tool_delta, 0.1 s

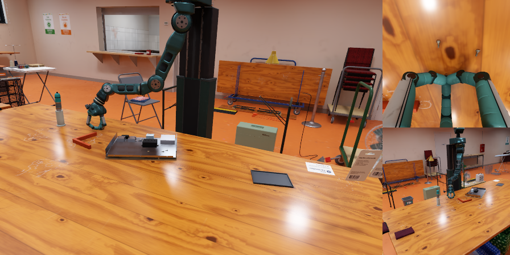R -509 496 1285, 0 100 0, 90 0 44, 0, tips 0 -8 136, 8 4 136, -7 4 136. Base. Camera 494, 2 34 94, 100 -5 0

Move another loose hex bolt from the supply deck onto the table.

R500500501500500500508t500495500i504502500m496502500 B500500500
